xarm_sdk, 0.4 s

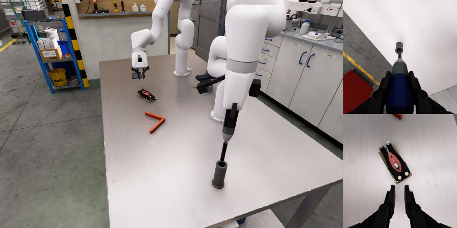R 429 -122 117, 7 55 -83, 99 -12 0, 18. L 304 723 312, 0 0 -100, -57 -82 0, 34. Camera 621 1123 645, -26 -79 -56, -95 31 0
right.set_servo_cartesian([428.9, -121.7, 116.5, -179.9, -33.5, 82.9])
right.set_gripper_position(175)
left.set_servo_cartesian([304.2, 722.6, 311.9, 180.0, 0.1, -34.6])
left.set_gripper_position(327)

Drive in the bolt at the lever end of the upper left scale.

right.set_servo_cartesian([428.7, -121.8, 116.4, -179.9, -33.5, 82.9])
left.set_servo_cartesian([308.8, 697.7, 347.8, 179.9, 0.2, -34.7])
left.set_gripper_position(0)
